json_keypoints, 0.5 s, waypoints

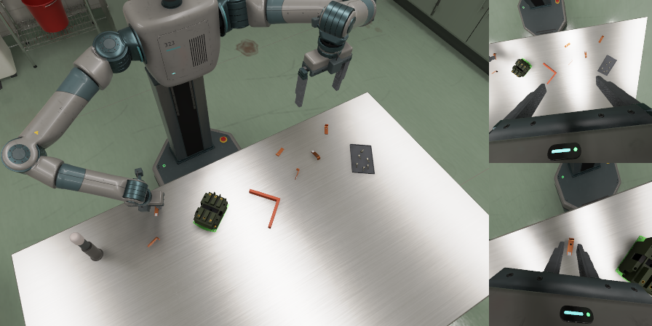R 427 -334 45, -22 11 -97, 47 88 0, 32. L 558 255 504, 0 0 -100, 0 100 0, 128. Base. Camera 1089 -296 1293, -46 25 -85, 48 88 0
{"right": {"points": [452.5, -346.8, 161.5, 414.3, -356.6, 45.2, 438.7, -310.6, 45.0]}, "left": {"points": [557.7, 254.5, 624.2, 557.6, 328.8, 504.4, 557.8, 180.8, 503.9]}, "base": [0.0, 0.0, 0.000]}

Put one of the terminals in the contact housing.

{"right": {"points": [454.8, -348.1, 148.4, 418.6, -353.2, 32.1, 438.5, -315.2, 32.1]}, "left": {"points": [557.6, 254.6, 624.2, 557.5, 328.9, 504.4, 557.7, 180.9, 504.1]}, "base": [0.0, 0.1, 0.000]}
